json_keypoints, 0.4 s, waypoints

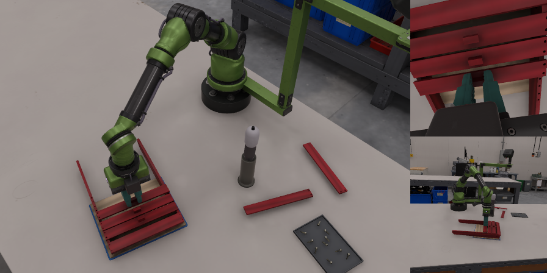R 494 172 61, 1 1 -100, 97 -25 0, 17. Camera 744 731 910, -45 -51 -73, -75 67 0
{"arm": {"points": [493.7, 171.0, 180.8, 476.6, 176.3, 60.7, 512.2, 167.1, 60.9]}}

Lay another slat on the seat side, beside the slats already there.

{"arm": {"points": [493.2, 171.0, 176.9, 484.2, 174.2, 56.9, 503.6, 169.1, 57.0]}}
